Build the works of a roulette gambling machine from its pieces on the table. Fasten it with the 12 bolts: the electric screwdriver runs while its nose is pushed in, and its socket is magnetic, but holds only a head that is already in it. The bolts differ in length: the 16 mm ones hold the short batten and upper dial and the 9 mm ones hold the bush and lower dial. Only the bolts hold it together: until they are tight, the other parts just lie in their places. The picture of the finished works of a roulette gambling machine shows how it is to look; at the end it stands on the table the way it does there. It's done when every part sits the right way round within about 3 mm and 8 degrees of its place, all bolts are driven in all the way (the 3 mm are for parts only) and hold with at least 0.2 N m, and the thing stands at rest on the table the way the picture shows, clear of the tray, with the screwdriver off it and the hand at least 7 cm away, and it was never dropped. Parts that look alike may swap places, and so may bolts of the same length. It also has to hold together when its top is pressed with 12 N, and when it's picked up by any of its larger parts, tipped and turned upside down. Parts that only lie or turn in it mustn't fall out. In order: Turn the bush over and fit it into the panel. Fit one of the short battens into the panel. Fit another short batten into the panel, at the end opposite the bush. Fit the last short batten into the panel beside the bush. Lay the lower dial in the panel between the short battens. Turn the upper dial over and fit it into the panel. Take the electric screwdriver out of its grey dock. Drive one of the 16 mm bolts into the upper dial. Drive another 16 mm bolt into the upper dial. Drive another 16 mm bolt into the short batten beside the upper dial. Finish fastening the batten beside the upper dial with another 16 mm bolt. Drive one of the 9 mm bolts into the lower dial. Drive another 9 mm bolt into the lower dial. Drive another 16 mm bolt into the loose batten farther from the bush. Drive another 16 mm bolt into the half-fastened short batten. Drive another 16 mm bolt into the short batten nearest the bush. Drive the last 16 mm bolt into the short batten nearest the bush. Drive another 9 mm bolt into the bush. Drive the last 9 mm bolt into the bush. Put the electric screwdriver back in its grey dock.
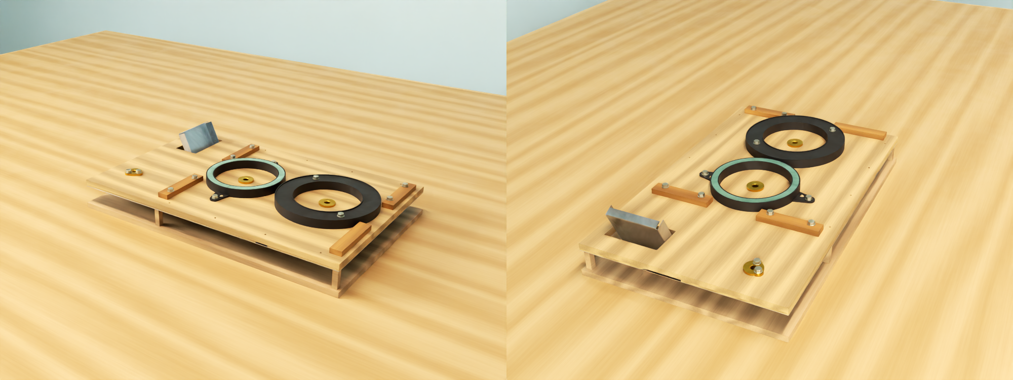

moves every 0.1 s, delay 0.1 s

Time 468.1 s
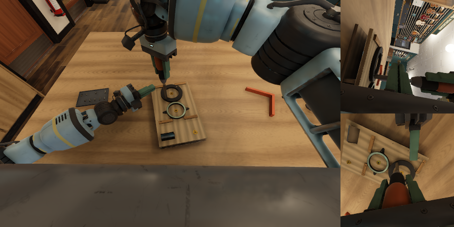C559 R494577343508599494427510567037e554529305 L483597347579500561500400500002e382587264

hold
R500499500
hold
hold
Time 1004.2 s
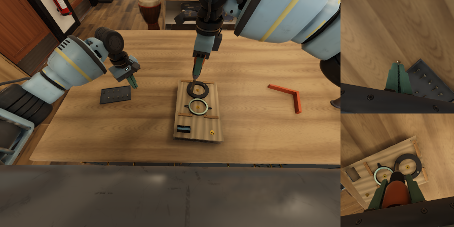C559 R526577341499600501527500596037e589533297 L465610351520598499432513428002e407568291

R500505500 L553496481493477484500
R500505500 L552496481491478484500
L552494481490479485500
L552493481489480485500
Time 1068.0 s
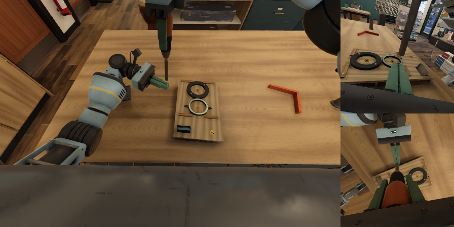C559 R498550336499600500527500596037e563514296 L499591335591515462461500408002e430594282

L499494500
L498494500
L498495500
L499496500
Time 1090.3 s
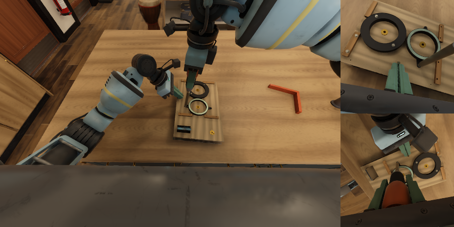C559 R519575325498600500527500596037e591530296 L514610337564577499499500400002e431594282

R498483503 L500492500
R497474507 L500491500
R495464513 L501489500499502496500
R492457517 L500485500498505492500
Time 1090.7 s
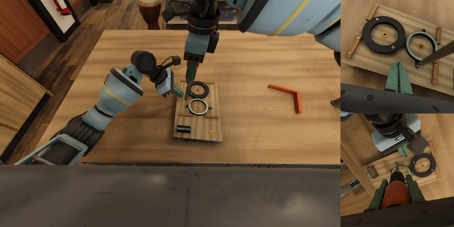C559 R517564328498600500527500596037e587525296 L514606337566575498498499400002e432593283

R491461516500500499500e478475500 L499483499496508486500
R491470513e480472497 L498482498495511480500
R493479511 L498483498495514475500
R495486509 L498484498494515472500
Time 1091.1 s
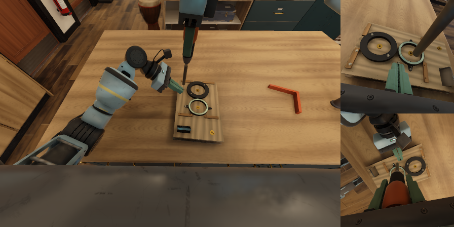C559 R514551334499600500527501596037e578515295 L514599336583553482481496402002e433594283

R496491506 L498484499494513474500
R497496504 L497487499495511477500
R498499502 L498490499497507483500
R500502500 L499494499498504489500
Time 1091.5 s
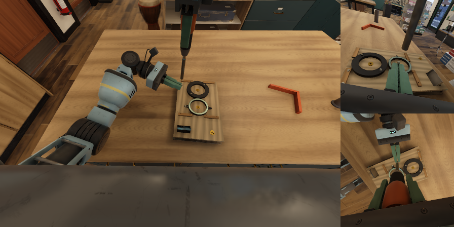C559 R512549336499600500527500596037e576514295 L513593336591520465464499407002e438593283

L499497499499502495500
L500499500500501498500
hold
hold
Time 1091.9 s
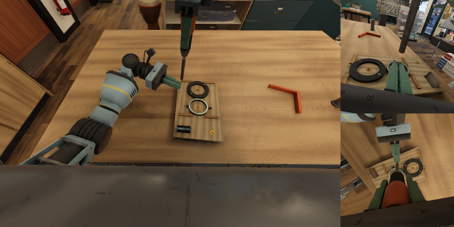C559 R512549336499600500527500596037e576514295 L512592336591515463462500407002e439593284

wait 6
L500499499
L500498499
L500496499
L500494499
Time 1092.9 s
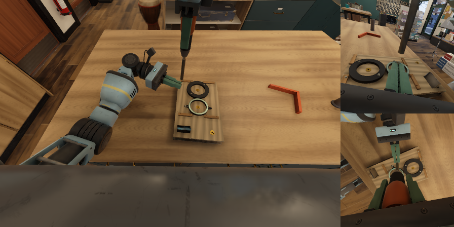C559 R512549336499600500527500596037e576514296 L512591336591515463462500407002e439593283

L499493500
L499493501
L500493500
L501494500
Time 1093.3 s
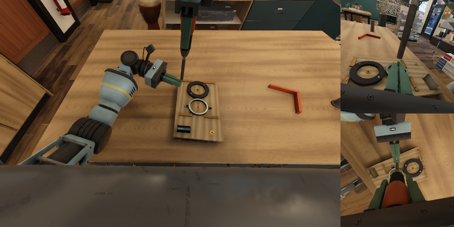C559 R512549336499600500527500596037e576514296 L512588336591515463462500407002e438592284

L501495500
hold
hold
hold
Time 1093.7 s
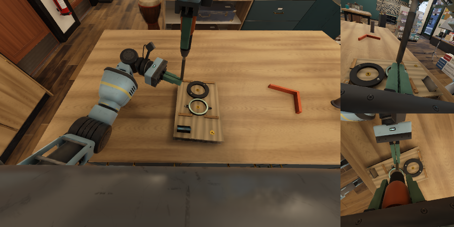C559 R512549336499600500527500596037e576514296 L512587336591515463462500407002e439592284

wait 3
L500499500
L500498500
L500496500
L500494500
L500492499
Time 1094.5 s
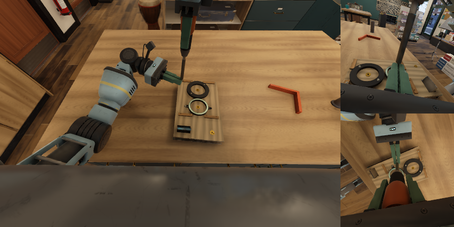C559 R512549336498600500527500596037e576514295 L513586336591516463462500407002e438592284

L500491499500500500500
L500493499
hold
R499504500 L501499500
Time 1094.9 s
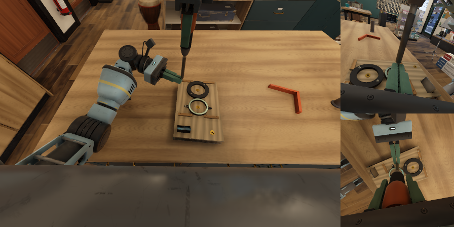C559 R513548336499600500527501596037e576514295 L512584335591517463462500407002e438591285

L501502500
L501503500
hold
hold
